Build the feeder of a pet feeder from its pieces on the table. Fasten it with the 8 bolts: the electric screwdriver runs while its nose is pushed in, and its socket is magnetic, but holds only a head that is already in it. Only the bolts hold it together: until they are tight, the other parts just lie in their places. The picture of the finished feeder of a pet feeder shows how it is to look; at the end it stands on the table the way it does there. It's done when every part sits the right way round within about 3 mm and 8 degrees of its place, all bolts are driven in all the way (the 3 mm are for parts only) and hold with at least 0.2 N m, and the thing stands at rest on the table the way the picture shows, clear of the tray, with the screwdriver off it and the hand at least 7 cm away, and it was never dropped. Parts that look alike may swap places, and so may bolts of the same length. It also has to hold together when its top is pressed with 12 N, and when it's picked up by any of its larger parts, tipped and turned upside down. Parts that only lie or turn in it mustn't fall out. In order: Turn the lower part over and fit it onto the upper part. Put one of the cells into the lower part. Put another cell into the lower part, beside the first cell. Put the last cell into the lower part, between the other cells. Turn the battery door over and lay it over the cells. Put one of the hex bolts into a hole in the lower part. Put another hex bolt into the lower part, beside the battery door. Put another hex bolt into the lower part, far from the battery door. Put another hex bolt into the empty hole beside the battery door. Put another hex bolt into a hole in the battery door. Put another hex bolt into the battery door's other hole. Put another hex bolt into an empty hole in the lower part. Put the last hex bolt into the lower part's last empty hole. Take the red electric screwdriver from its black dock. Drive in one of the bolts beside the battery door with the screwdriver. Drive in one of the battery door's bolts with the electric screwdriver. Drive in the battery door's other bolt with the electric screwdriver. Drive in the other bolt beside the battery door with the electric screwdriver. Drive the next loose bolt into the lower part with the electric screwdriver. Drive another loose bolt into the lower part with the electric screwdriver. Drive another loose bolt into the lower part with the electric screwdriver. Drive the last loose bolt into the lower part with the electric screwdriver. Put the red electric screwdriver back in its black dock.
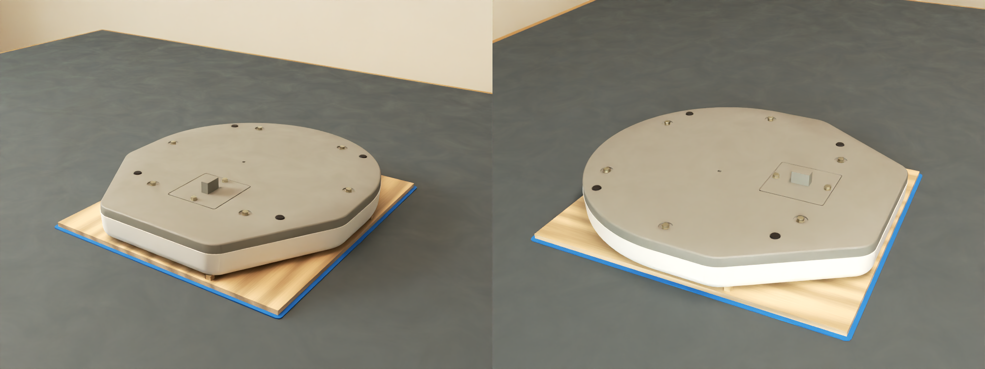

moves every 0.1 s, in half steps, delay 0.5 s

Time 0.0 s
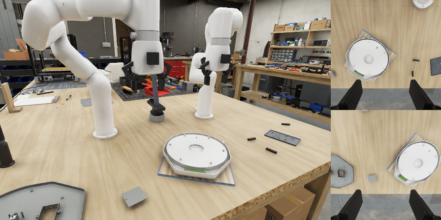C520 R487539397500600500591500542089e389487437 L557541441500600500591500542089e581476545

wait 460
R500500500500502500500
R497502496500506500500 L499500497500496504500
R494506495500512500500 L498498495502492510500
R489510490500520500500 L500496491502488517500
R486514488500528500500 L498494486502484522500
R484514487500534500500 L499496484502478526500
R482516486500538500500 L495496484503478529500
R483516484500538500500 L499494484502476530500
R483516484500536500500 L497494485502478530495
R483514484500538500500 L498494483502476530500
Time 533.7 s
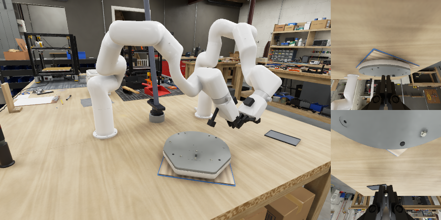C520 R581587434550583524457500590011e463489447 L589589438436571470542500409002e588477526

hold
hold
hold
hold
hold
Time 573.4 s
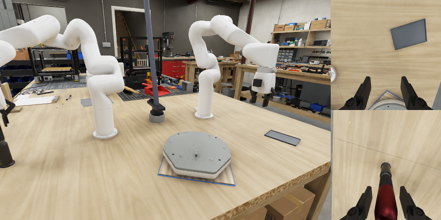C520 R345574397500600500575499566056e389488491 L626571468501600500543500409061e558476543

R500500500500500500460
R500500500500500500460
R500500500500500500463
hold
hold
hold
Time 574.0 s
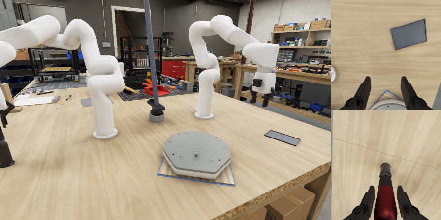C520 R345574397500600500575500566041e389488491 L626571468501600500543500409061e558476543

hold
hold
hold
hold
hold
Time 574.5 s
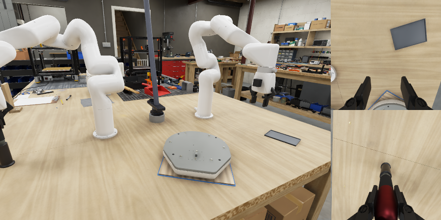C520 R345574397500600500575500566033e389488491 L626571468501600500543500409061e558476543

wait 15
R500496500
R501488498
R501468498
R499448497e505502507
R498428499
R500420500
R501414498e507498504
R499414502
R510420498500496500500
R526438498500490500500
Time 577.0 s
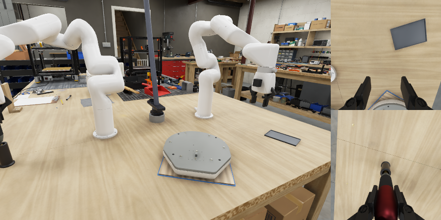C520 R345567397500600500575500566033e390488492 L626571468501600500543500409061e558476543

R548460498500484500500e501508516
R568476500500478500500
R591496498502470501500
R601500497500466500500e492520528
R604506496501466498500
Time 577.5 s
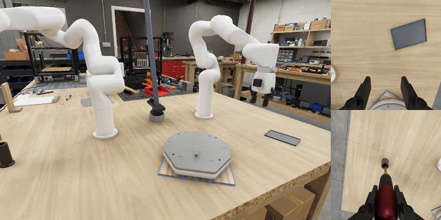C520 R347547397500600500573500568033e392487493 L626571468501600500543500409061e558476543

R601506492501466498500
R606506488500464500500e483512502
R599504484500466500500
R595504478501466498500
R597506474501466498500e483494473
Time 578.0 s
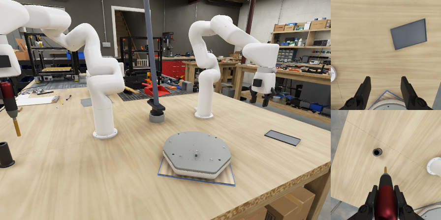C520 R367543397499600500555500583033e392491499 L626571468501600500543500409061e558476543

R595508473498468499500
R598508472498468499500
R602508479500468500500e492484460
R598504486500470500500
R602506495500470500500
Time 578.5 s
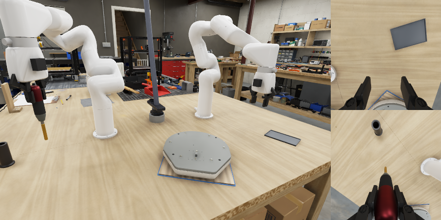C520 R394545393500600501526499597033e389492499 L626571468501600500543500409061e558476543

R601506501498470499500e497488467
R604508509498470499500
R602506513501470498500
R602508520501468498500e503488463
R598506524500468500500
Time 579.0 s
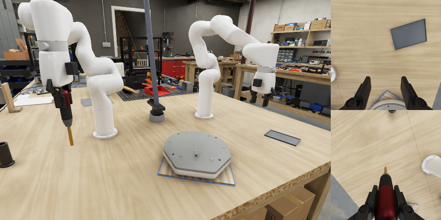C520 R420547388499600500497500600033e386489489 L626571468501600500543500409061e558476543

R599506523498466499500
R601506519500464500500
R603506515501464498500e530478452
R604508514500464500500
R602508508499466497500
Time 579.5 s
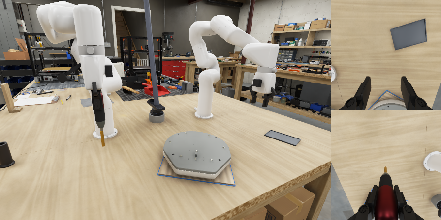C520 R447550391500600500470500595033e387485480 L626571468501600500543500409061e558476543

R603508507498464499500
R601504501499466497500
R604504500500466500500
R604504496500466500500
R599504496500466500500
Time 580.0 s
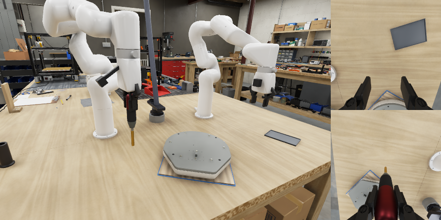C520 R474552396499600500441499580033e394480469 L626571468501600500543500409061e557476543

R591502494499468497500
R582502498499472497500
R564502498498480499500
R542500497500488500500
R520498497
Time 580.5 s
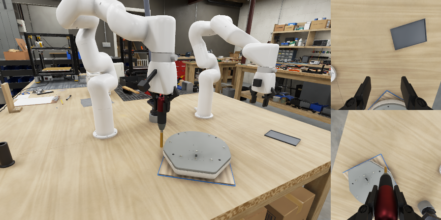C520 R501554397499600500418499558033e414475460 L626571468501600500543500409061e557476543

hold
hold
R498498499
hold
R498498499500498500500
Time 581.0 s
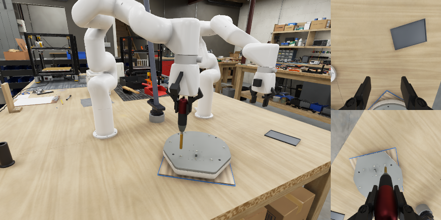C520 R518555396499600500409499541033e431475457 L626571468501600500543500409061e557476543

hold
hold
hold
hold
hold
hold
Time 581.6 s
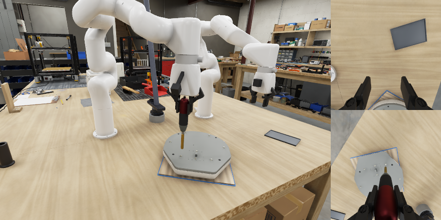C520 R518555396500600500409500540033e432475456 L626571468501600500543500409061e558476543

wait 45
R501500498
R499508497
R498516495
R497524494
R497524494
R496522495
R497514496
R498512499
R500506500
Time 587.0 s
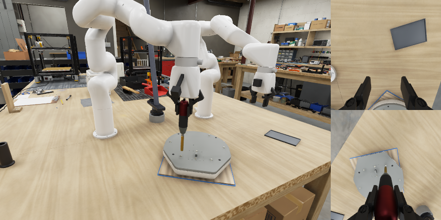C520 R518558396500600500408500540033e432476456 L626571468501600500543500409061e558476543

R497508501
R495512504
R495514506
R495514506
R495514504
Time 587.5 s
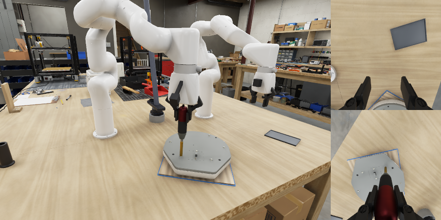C520 R517563395500600500408500540033e433476456 L626571468501600500543500409061e558476543

R496514503
hold
R496510503
hold
R496512503
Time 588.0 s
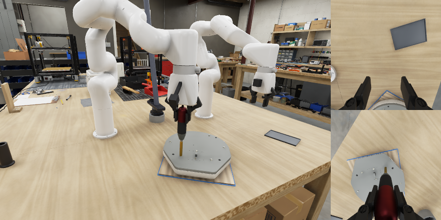C520 R517563395500600500408500540033e433476456 L626571468501600500543500409061e558476543

hold
hold
hold
hold
R496512503
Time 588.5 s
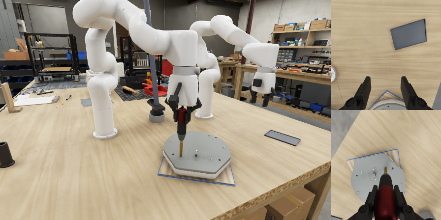C520 R517564395501600500408501540033e432476456 L626571468501600500543500409061e558476543

hold
hold
hold
R496512503
hold
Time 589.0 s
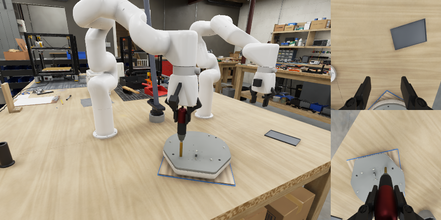C520 R517564395501600500408501540033e433476456 L626571468501600500543500409061e558476543

hold
hold
R496512503
hold
hold
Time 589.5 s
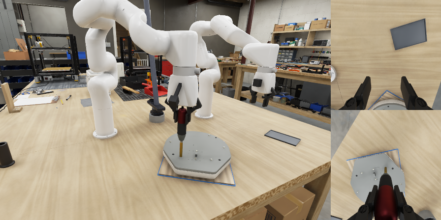C520 R517564395501600500408501540033e433476456 L626571468501600500543500409061e558476543

R496512503
hold
R495512504
hold
R496512503
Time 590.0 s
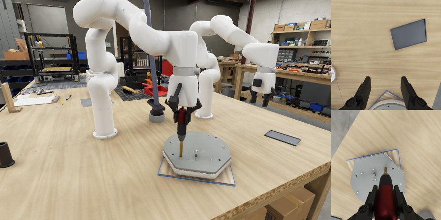C520 R517565395501600500408501540033e433476456 L626571468501600500543500409061e558476543

R496514503
hold
hold
hold
hold
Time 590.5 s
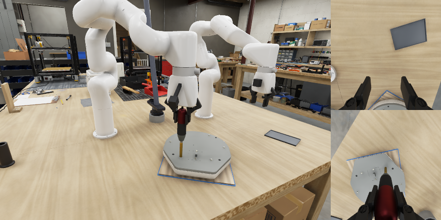C520 R517565395501600500408501540033e432476456 L626571468501600500543500409061e558476543

hold
hold
hold
hold
hold
